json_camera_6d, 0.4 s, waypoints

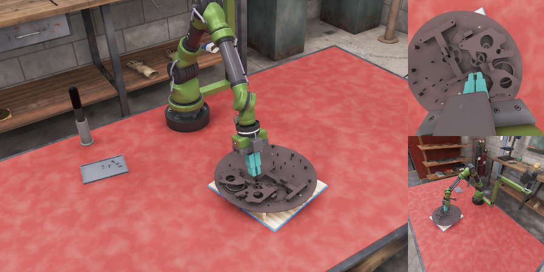R 149 102 1274, 17 90 39, -88 32 -35, 6. Camera 917, -6 -80 -59
{"arm": {"position": [0.149, 0.102, 1.274], "rotation": [0.441, 0.286, -0.851, -0.881, 0.318, -0.350], "gripper": 0.006}}

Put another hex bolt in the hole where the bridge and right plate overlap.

{"arm": {"position": [0.149, 0.104, 1.276], "rotation": [0.441, 0.286, -0.851, -0.881, 0.318, -0.350], "gripper": 0.000}}
